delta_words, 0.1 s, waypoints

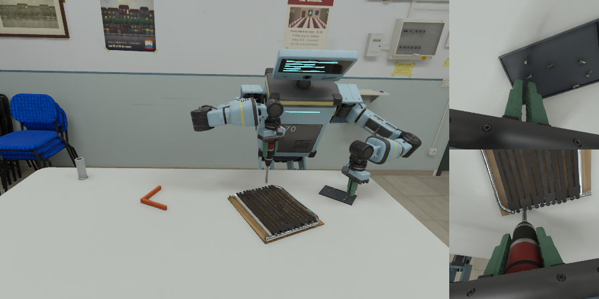R 212 458 1069, 0 100 1, -91 0 -41, 37. L 589 617 1014, 0 100 0, -31 0 95, 7. Base. Camera 654, 1 38 92, 100 -2 0

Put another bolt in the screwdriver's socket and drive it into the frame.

R up 1 close 10 L right 4 up 4 near 2 cw 28 open 1 B500500500
